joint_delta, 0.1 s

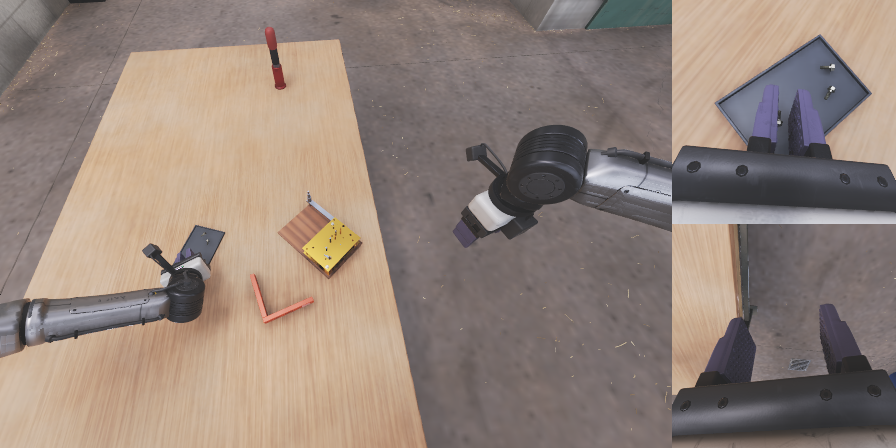R joints 103 55 -103 119 95 -84 -145, 451 -251 276, 0 0 -100, 46 -89 0, 60. L joints 65 63 -115 115 -5 -79 -55, 459 408 40, 72 46 -53, 54 -84 0, 14. Torso joints 334. Base. Head 2 62. Camera 224 2 704, 47 2 -88, 3 -100 0

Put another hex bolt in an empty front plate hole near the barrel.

L491492500489496502507500 B500500500 E499500
